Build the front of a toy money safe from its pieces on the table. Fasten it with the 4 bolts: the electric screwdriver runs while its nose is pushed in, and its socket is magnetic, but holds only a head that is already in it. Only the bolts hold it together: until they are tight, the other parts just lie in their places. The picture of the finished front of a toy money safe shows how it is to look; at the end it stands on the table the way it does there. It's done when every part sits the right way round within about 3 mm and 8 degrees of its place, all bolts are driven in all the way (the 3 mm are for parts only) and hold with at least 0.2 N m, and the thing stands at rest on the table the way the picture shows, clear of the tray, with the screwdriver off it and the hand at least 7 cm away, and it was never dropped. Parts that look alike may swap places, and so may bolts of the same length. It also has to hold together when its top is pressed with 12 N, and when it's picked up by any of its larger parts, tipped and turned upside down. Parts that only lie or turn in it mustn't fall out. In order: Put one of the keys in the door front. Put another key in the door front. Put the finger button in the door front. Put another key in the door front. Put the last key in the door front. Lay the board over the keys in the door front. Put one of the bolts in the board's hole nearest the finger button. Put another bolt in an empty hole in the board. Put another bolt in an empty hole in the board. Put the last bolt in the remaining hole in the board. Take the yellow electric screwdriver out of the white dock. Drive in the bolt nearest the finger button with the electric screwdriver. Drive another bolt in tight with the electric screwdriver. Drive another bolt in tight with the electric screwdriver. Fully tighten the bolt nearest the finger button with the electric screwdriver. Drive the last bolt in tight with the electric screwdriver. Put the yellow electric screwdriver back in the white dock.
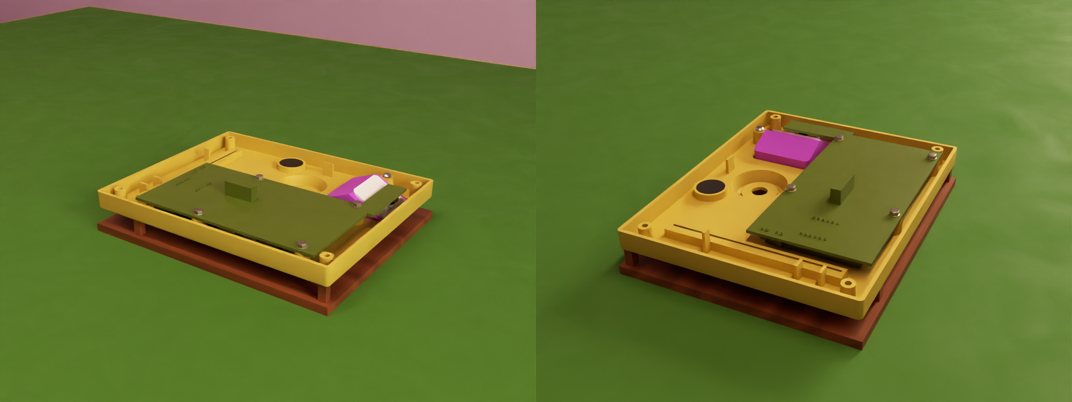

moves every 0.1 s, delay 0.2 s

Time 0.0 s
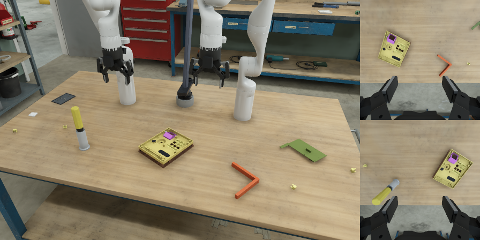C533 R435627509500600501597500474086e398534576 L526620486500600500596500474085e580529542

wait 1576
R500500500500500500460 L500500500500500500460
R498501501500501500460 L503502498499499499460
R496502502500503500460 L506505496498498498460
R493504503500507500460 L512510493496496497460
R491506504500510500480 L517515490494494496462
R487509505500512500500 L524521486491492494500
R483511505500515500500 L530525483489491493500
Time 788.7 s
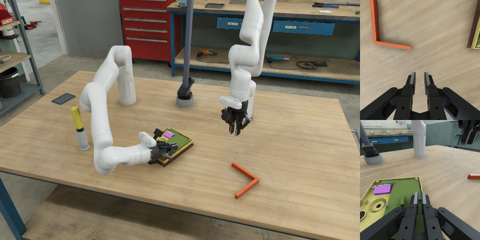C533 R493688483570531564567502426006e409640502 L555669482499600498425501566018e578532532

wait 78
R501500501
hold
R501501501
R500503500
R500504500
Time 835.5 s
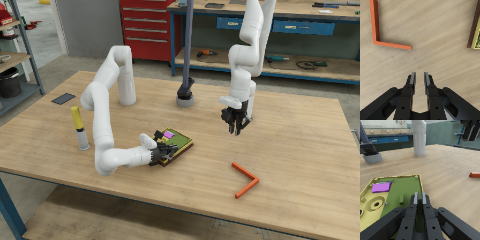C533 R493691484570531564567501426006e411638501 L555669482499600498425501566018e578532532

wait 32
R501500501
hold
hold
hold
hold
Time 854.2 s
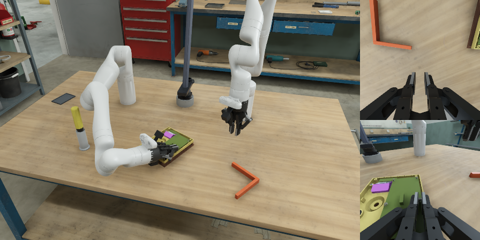C533 R493691484570531564567501425006e411638501 L555669482499600498425501566018e578532532

hold
R501500501
hold
hold
hold
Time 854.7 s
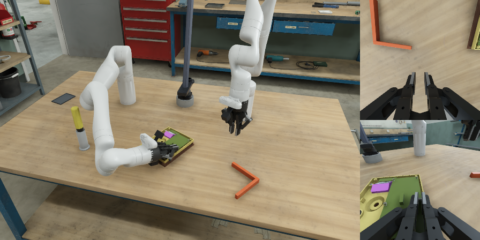C533 R493691484570531564567501425006e411638501 L555669482499600498425501566018e578532532

hold
hold
hold
Re503497500
hold
hold
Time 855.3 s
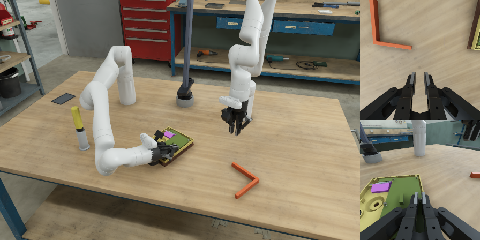C533 R493691484570531564567501425006e411638501 L555669482499600498425501566018e578532532

hold
hold
hold
hold
hold
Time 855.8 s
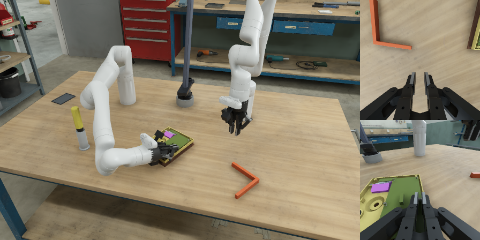C533 R493691484570531564567501426006e411637501 L555669482499600498425501566018e578532532

hold
hold
hold
hold
hold
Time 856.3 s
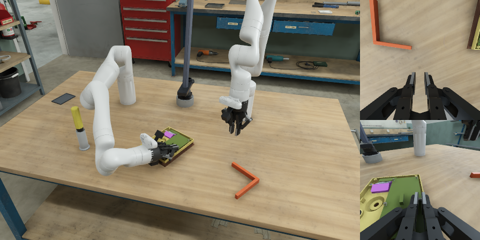C533 R493691484570531564567501426006e411637501 L555669482499600498425501566018e578532532

hold
hold
hold
hold
hold
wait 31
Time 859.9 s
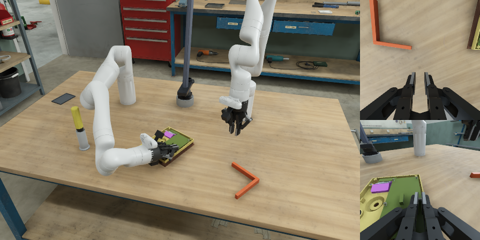C533 R493691484570531564567501426006e411637501 L555669482499600498425501566018e578532532

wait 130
R500500500
hold
R500500499500500500514
R500500499500500500509
R500500500
hold
hold
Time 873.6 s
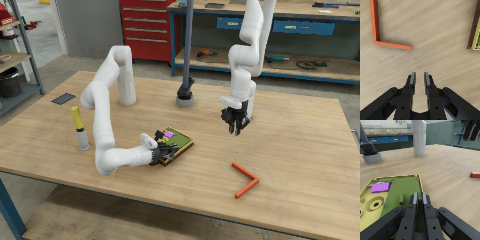C533 R493691484570531564567501426019e412637501 L555669482499600498425501566018e578532532

hold
hold
hold
hold
hold
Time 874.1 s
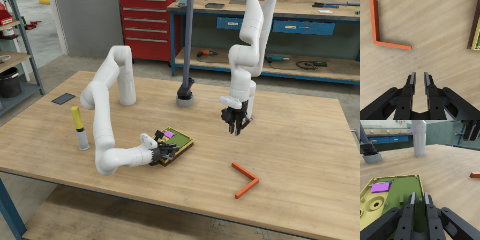C533 R493691484570531564567501426015e411637501 L555669482499600498425501566018e578532532

hold
hold
hold
hold
hold
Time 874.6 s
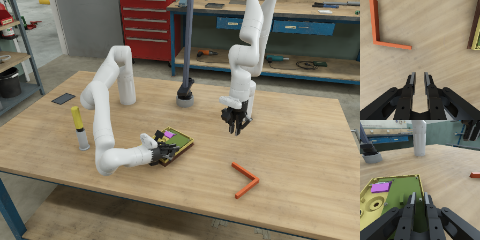C533 R493691484570531564567501426015e411637501 L555669482499600498425501566018e578532532

hold
hold
hold
hold
hold
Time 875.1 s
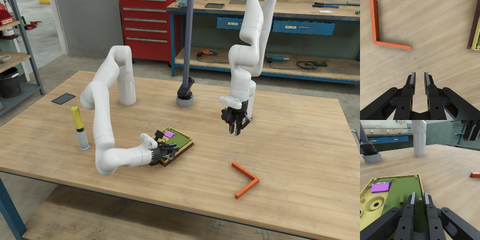C533 R493691484570531564567501426015e411637501 L555669482499600498425501566018e578532532

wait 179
R500498500 L499500500500501501491
R500495500 L498500500501502501500
R499490500 L495501500502504502500
R496485501499500501500 L492502501503506504500
R491480502498500502500 L489502503504509506500
R483476502496500504500 L487502503505511508500
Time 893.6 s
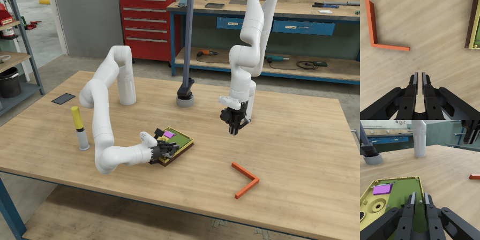C533 R493688484570531564567502426015e411635501 L553670482497600500428498569008e579532531

R474475503494500507500 L484504503506513509500
R466474505492501509500 L483504503506514510500
R459475507490501511535 L483504503506514511500
R453477508489501512500 L483503502505513512500
R450477509489500513500 L483504503505513512500
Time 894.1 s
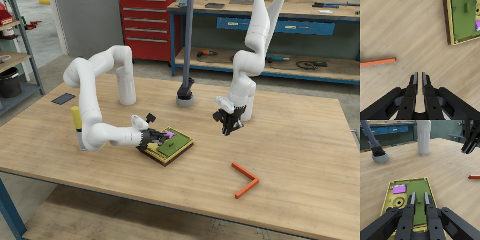C533 R481676487567546559566501425015e399614505 L545671484483598512447481583008e583535523

R447477508489500514500 L484505502504514512500
R448477506489500513500 L485506503504514512500
R449479505489501513500e490448535 L484504503503513513500
R450481505489501513500 L484503503503512514500
R452478506489500513500 L484503502502512514500
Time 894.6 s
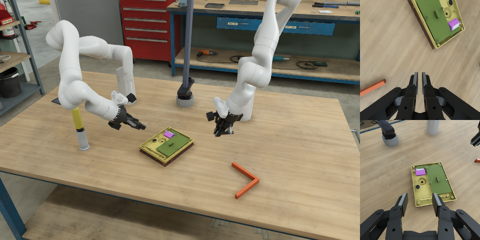C533 R454664491553571546565501424050e386582521 L537673485468591525475466591008e592542510

R451477507489501513500 L483503503502512514500
R450478508488501513500 L482503504502512514500
R449479507488501513500 L483504504502511514500
R449478507489501513500 L483504504501511514500
R449477507489501513500 L484503503500511515500
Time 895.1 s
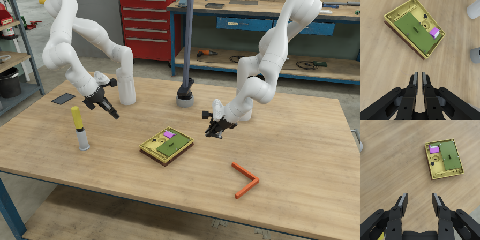C533 R428653495535590528563499422050e383558543 L528675487453580538506460591008e602553497

R451478507488501512500 L484503504500510516500
R454481507489501512500 L484503503500510516500
R458485506490501511500 L483503504500510516500
R465494505491501509500 L483503503499509516500
R471504504493501508500 L484504502499508516500
